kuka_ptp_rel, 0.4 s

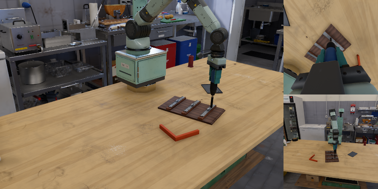R joints 1 43 13 98 -13 41 -47, 505 51 180, 0 1 -100, 92 -40 0, 36. Camera 1220 -1065 647, -69 60 -40, 66 75 0

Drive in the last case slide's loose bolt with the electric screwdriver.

GRIP(0.0)
